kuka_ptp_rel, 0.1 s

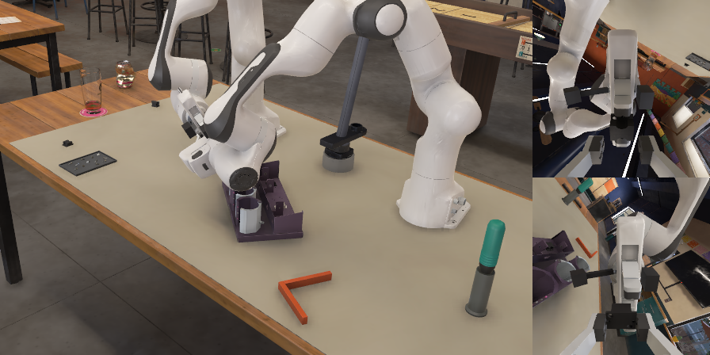R joints -45 7 55 160 123 76 -50, 444 -123 207, 42 91 -1, 46 -20 87, 30. L joints 37 30 -9 117 97 91 64, 460 -99 217, -42 -91 1, 78 -36 -51, 36. Camera 1479 1068 888, -65 -61 -46, -70 72 4

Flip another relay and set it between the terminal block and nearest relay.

R: GRIP(23.6)
L: GRIP(16.4)
